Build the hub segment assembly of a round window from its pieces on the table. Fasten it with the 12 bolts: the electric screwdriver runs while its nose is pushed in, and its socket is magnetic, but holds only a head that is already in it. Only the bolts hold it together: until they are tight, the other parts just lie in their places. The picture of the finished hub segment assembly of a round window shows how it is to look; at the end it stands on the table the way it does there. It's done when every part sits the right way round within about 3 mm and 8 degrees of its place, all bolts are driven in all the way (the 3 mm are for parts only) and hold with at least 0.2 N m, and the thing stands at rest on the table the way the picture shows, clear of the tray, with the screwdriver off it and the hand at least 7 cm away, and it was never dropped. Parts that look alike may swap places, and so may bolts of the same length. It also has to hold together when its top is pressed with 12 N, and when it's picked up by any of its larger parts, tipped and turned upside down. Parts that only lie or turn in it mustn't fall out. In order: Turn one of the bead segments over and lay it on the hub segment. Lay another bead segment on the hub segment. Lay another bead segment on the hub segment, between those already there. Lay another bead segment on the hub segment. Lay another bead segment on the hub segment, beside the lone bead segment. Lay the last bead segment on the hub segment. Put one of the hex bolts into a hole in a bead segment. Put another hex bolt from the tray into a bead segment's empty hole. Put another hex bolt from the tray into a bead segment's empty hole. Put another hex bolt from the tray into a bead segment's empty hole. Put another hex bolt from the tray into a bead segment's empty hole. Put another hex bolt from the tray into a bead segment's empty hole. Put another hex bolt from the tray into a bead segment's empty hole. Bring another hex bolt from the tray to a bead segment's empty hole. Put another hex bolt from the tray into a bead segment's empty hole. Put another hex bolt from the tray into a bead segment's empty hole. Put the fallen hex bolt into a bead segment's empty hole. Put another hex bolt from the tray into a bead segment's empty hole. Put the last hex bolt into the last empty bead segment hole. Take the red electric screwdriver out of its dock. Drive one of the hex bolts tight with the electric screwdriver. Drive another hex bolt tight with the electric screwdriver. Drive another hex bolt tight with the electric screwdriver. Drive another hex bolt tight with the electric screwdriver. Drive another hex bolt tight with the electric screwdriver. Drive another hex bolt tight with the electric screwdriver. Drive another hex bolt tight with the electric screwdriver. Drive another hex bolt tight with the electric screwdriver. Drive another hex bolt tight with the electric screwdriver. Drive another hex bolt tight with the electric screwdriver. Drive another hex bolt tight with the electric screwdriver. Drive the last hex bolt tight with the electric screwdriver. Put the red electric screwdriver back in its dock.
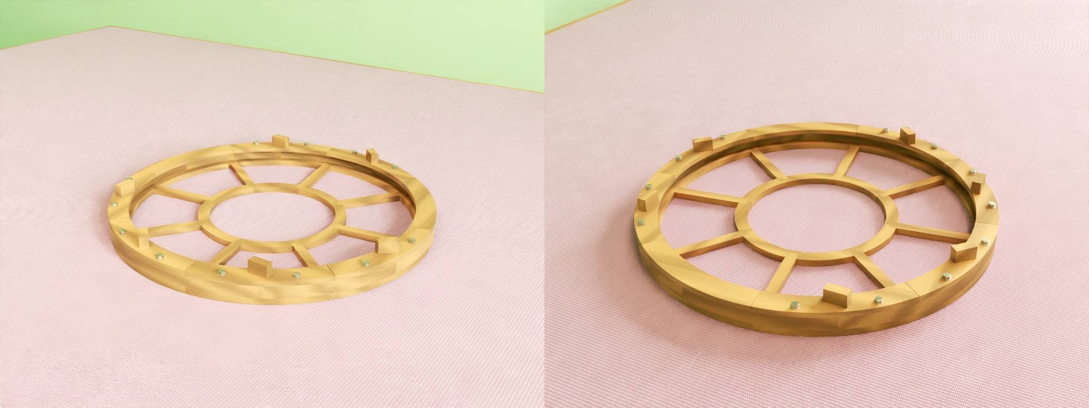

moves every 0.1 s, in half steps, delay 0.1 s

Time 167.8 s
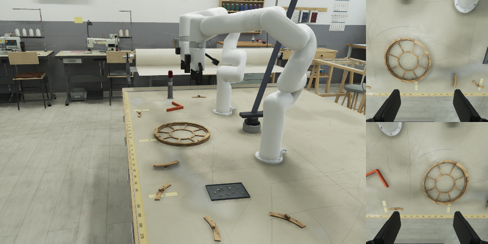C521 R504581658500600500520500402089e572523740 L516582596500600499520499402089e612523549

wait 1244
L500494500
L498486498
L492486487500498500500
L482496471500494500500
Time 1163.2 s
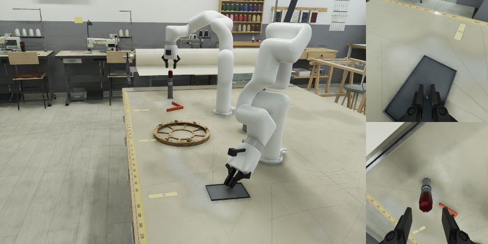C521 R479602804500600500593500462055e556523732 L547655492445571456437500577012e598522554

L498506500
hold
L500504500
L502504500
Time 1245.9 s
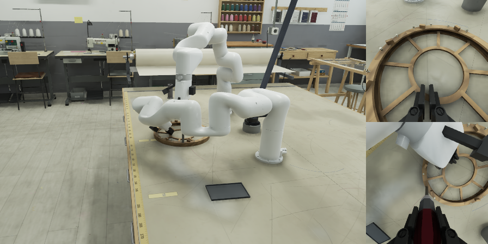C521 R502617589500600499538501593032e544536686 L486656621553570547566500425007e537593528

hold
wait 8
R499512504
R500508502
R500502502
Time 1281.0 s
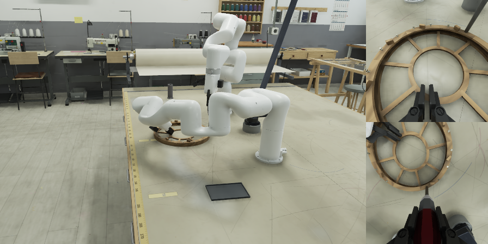C521 R539617627498600500538500592032e577521721 L486656621553570547566500425007e537593528

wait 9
R501508504
R502502502
R500492500
R500484502
R499468508
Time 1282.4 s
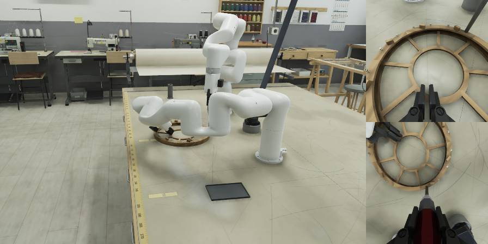C521 R539616627498600501538500592031e577521721 L486656621553570547566500425007e537593528

R495456520
R488462541
R487480555
R489496551
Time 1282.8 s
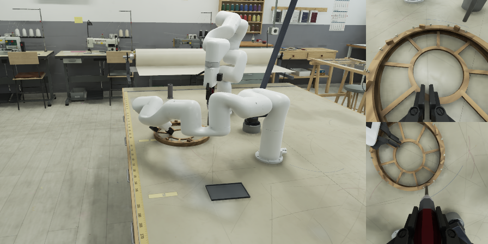C521 R537609633498600501538500592032e581522726 L486656621553570547566500425007e537593528

R495504538
R497510524
R499508508
R500506502
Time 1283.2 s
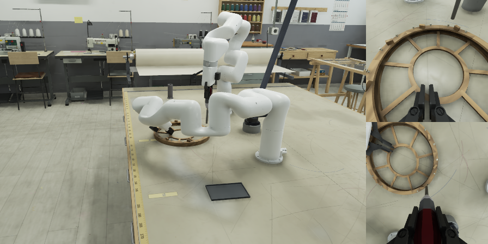C521 R536610640499600501538500592032e586524731 L486656621553570547566500425007e537593528

hold
hold
R500498500
hold
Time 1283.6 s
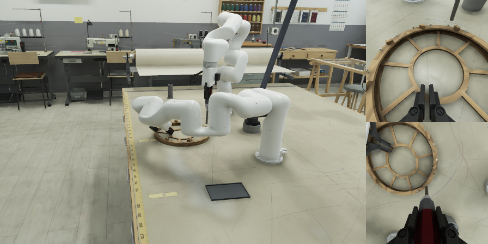C521 R536611640499600501538499592032e586523731 L486656621553570547566500425007e537593528

hold
hold
hold
hold
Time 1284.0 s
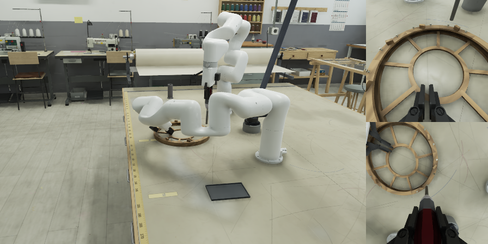C521 R536611640499600501538499592032e586523731 L486656621553570547566500425007e537593528

hold
hold
hold
hold
hold
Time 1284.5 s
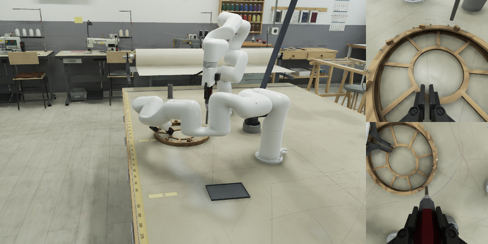C521 R536611640499600501538499592032e586523731 L486656621553570547566500425007e537593528

hold
hold
hold
hold
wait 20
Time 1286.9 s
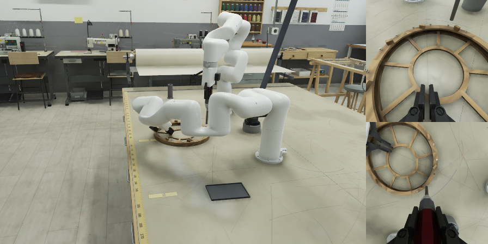C521 R536611640499600501538499592032e586523731 L486656621553570547566500425007e537593528

hold
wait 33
R500500502
R498504502
R497508504
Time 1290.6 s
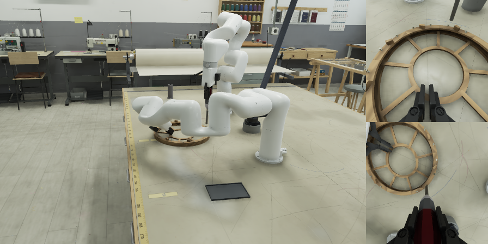C521 R536611641499600501538499592032e586524731 L486656621553570547566500425007e537593528

R497510504
R498510502
R498510500
R500510502
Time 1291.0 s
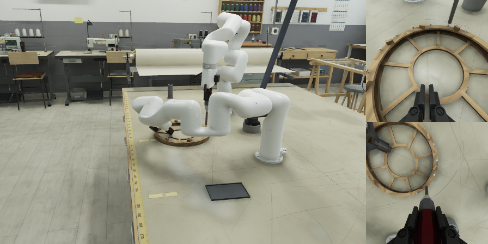C521 R535614641499600501538500592032e586523731 L486656621553570547566500425007e537593528

R500510500
R500510500
R502512502
hold
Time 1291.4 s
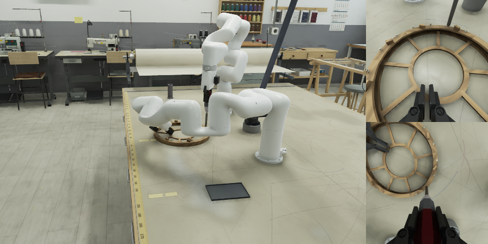C521 R535615641499600501538499592032e585523730 L486656621553570547566500425007e537593528

R504508503
R503508504
R503510504
hold
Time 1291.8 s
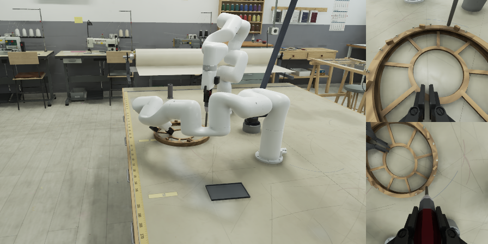C521 R536615641498600501538500592032e586523730 L486656621553570547566500425007e537593528

hold
R501510504
hold
R501510504
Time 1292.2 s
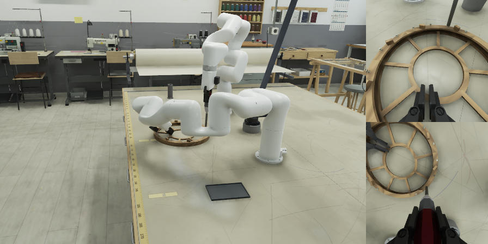C521 R535616641498600501538500592032e586523730 L486656621553570547566500425007e537593528

hold
R501512504
hold
hold
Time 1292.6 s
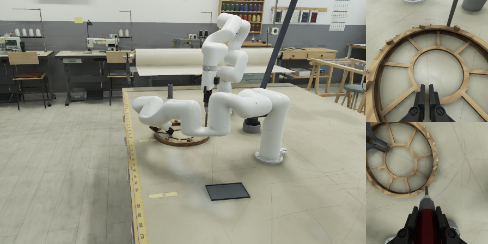C521 R535616641498600501538500592032e586523730 L486656621553570547566500425007e537593528

hold
hold
R501512504
hold
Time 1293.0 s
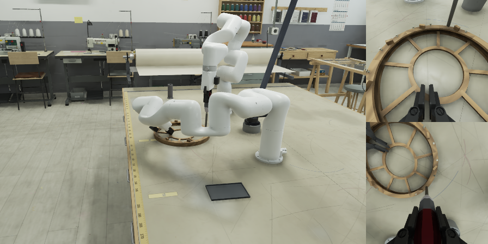C521 R535616642498600501538500592032e586523730 L486656621553570547566500425007e537593528

hold
hold
hold
hold
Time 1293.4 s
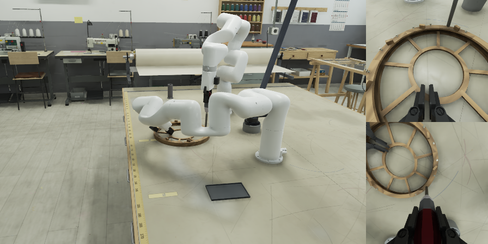C521 R535616642498600500538500592032e586523730 L486656621553570547566500425007e537593528

R501512504
hold
hold
hold
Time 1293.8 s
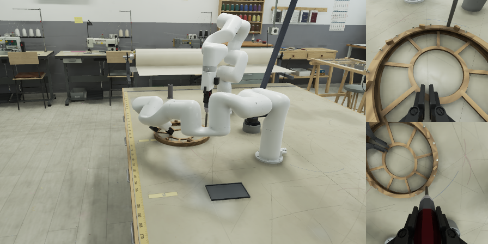C521 R535617642498600500538500592032e586523730 L486656621553570547566500425007e537593528

hold
hold
R501512504
hold
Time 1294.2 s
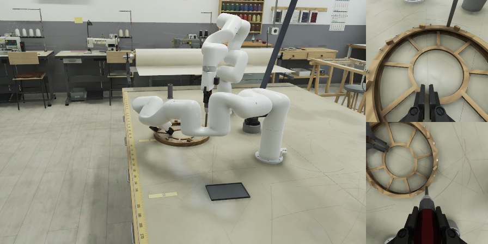C521 R535617642498600500538500592032e586523730 L486656621553570547566500425007e537593528

hold
hold
hold
hold
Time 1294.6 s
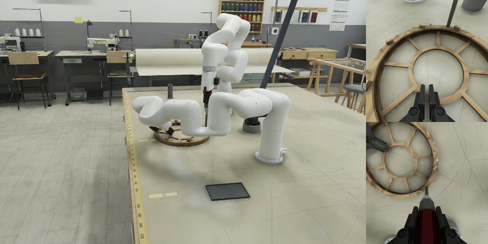C521 R535617642498600500538500592032e586523730 L486656621553570547566500425007e537593528

hold
R501512504
hold
hold
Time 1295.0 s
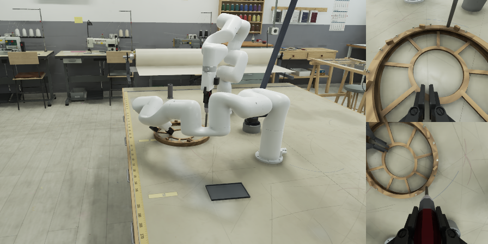C521 R535617641498600501538500593032e586523730 L486656621553570547566500425007e537593528

hold
hold
hold
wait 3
Re529506482
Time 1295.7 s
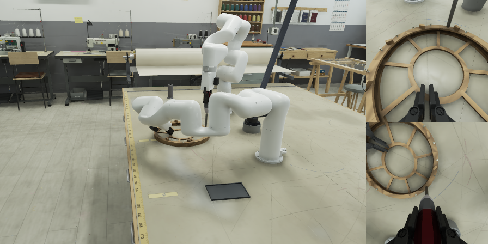C521 R535617642498600500538500592032e586523730 L486656621553570547566500425007e537593528

hold
hold
hold
hold
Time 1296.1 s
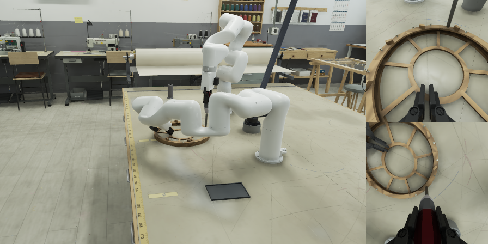C521 R535617641499600500538500592032e589524728 L486656621553570547566500425007e537593528

hold
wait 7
R502508502
R502502500
R500496500
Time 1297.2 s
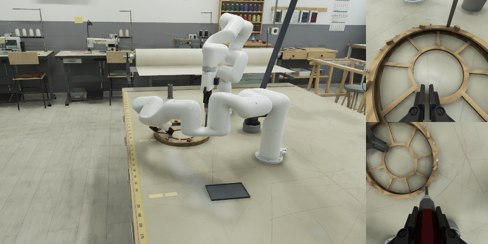C521 R535617641499600501538500592032e590524728 L486656621553570547566500425007e537593528

R498488500
R496474503
R491456509
R478458525
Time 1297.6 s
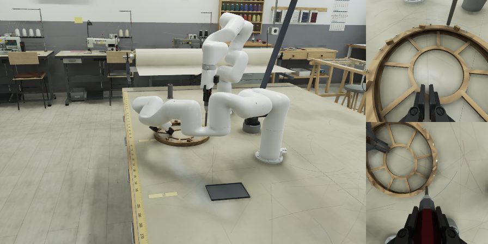C521 R535613642499600501538500592032e590524728 L486656621553570547566500425007e537593528

R470474544
R470490544
R477500535
R487508524
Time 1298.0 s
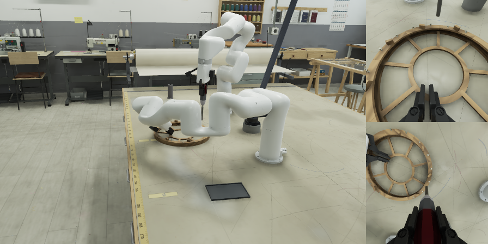C521 R529609650499600501538500592032e594526732 L486656621553570547566500425007e537593528

R492510513
R497508504
hold
hold
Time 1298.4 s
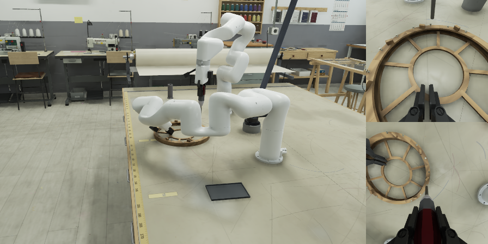C521 R527611653499600501538500592032e595526732 L486656621553570547566500425007e537593528

hold
hold
hold
hold
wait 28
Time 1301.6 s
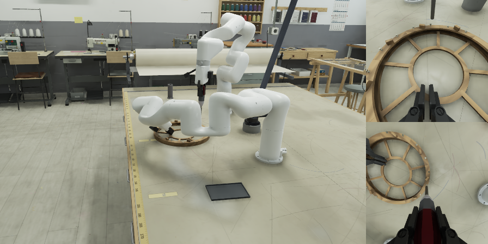C521 R528611652499600501538499592032e595526732 L486656621553570547566500425007e537593528

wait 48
R500500500
R498504502
R496508503
R496510503
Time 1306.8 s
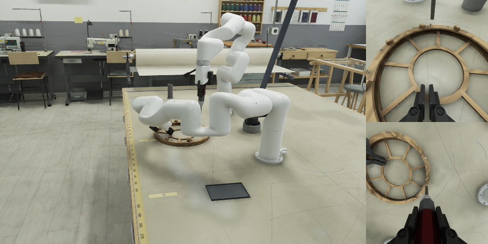C521 R527611653499600501538499592032e595526732 L486656621553570547566500425007e537593528

R498510502
R500510500
R500510500
R500510500
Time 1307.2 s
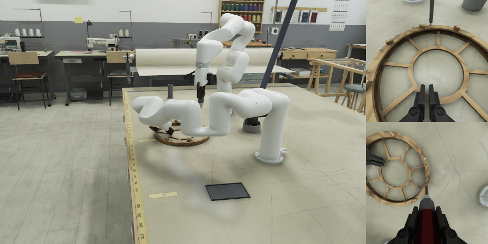C521 R527614653499600501538499592032e594526732 L486656621553570547566500425007e537593528

R500510500
R500512502
R501510504
hold
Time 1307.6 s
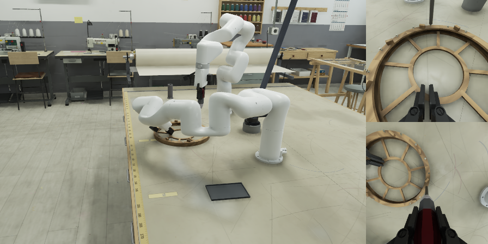C521 R527615653498600501538499592031e593526731 L486656621553570547566500425007e537593528

R503510504
R503508504
R503508504
R503510504
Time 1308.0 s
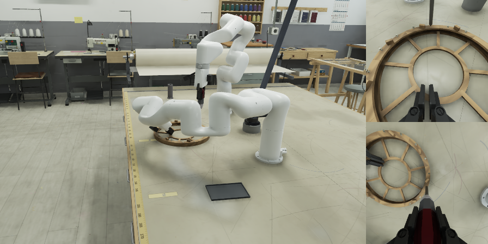C521 R527615653498600501538500592032e594526732 L486656621553570547566500425007e537593528

hold
hold
R503510504
R503512504
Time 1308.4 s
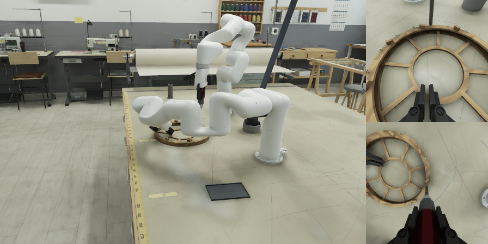C521 R527616653498600500538501592032e594526732 L486656621553570547566500425007e537593528

hold
hold
hold
R501512504
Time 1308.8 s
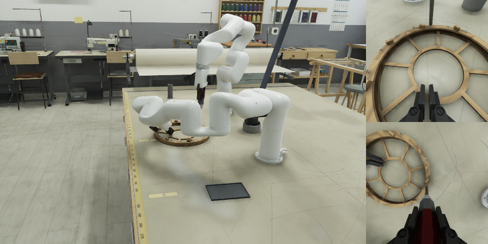C521 R527616653498600500538501592032e594526732 L486656621553570547566500425007e537593528

hold
R501512504502500498500
hold
hold
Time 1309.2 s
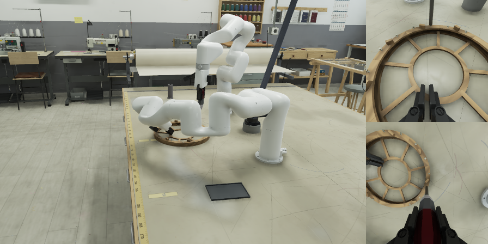C521 R527616653498600500538501592032e594526732 L486656621553570547566500425007e537593528

hold
hold
R503512504
hold
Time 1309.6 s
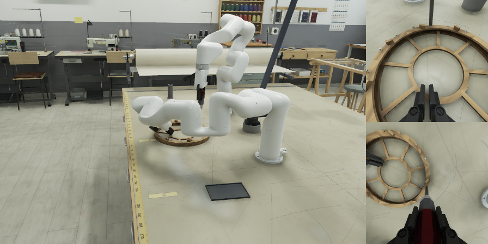C521 R527616653498600500538500592032e594526732 L486656621553570547566500425007e537593528

hold
hold
hold
R501512504
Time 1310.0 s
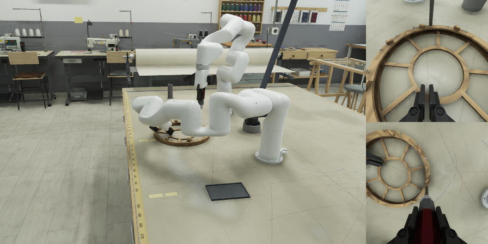C521 R527616653498600500538501592032e594526732 L486656621553570547566500425007e537593528

hold
hold
hold
R503512504
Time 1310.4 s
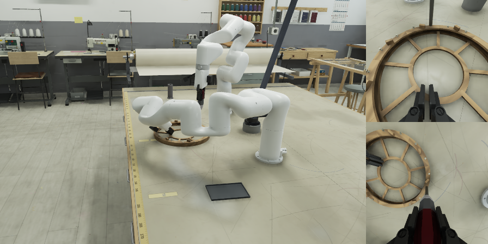C521 R527617653498600500538500592032e594526732 L486656621553570547566500425007e537593528

hold
hold
hold
hold
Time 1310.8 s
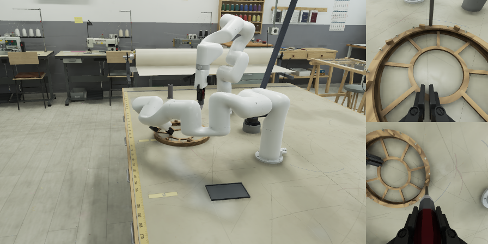C521 R527617653498600500538500592032e594526732 L486656621553570547566500425007e537593528

hold
hold
R503512504
hold
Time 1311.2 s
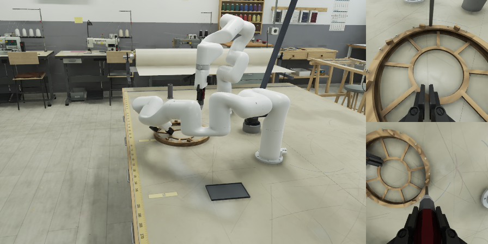C521 R527617653498600500538500592032e594526732 L486656621553570547566500425007e537593528

hold
hold
hold
hold
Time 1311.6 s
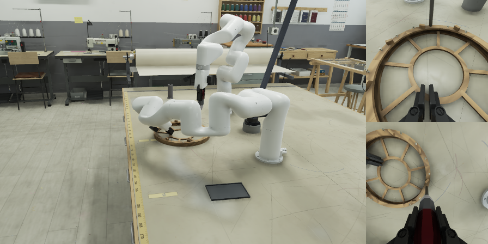C521 R527617653498600501538500593032e594526732 L486656621553570547566500425007e537593528

hold
Re514502484
hold
hold
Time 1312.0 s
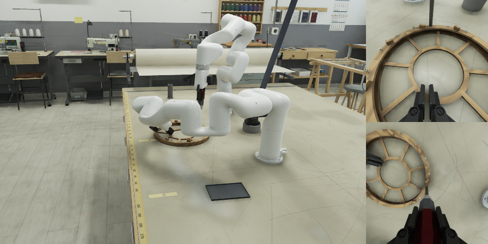C521 R527617653498600500538500593032e595526731 L486656621553570547566500425007e537593528

hold
hold
hold
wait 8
R501510504
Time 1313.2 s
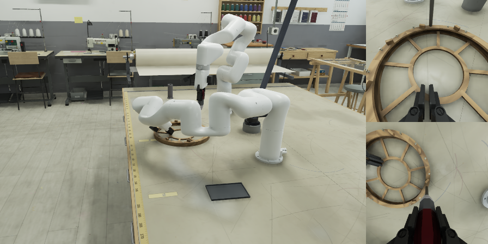C521 R527617653498600501538500593032e596526730 L486656621553570547566500425007e537593528

R502506502
R500500502
R500494500
R496482501
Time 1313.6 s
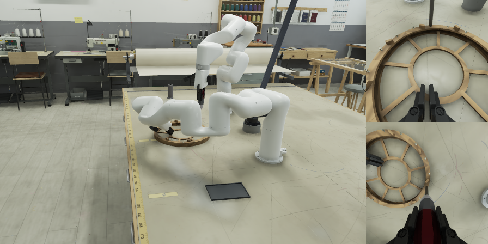C521 R527616653498600501538500593032e596526730 L486656621553570547566500425007e537593528

R494464503
R478454511
R461464521
R450482530
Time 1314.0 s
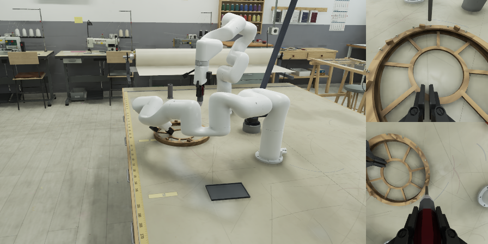C521 R525611654498600501538500593032e597527730 L486656621553570547566500425007e537593528

R456496524
R469506520
R485510510
R493510505
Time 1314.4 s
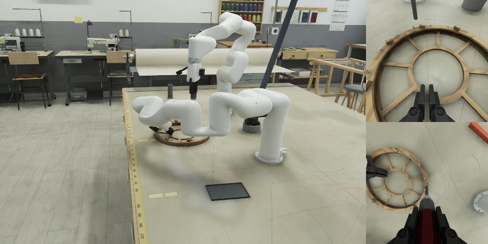C521 R516609659499600501538499592032e594526729 L486656621553570547566500425007e537593528

hold
R498500500
hold
hold
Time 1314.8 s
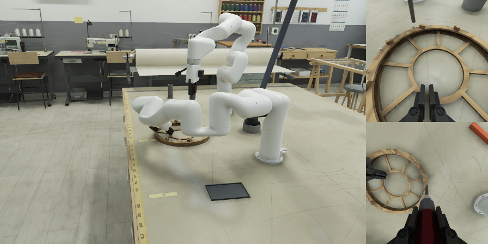C521 R515611660498600501538499592032e594525728 L486656621553570547566500425007e537593528

R500498500
hold
hold
hold
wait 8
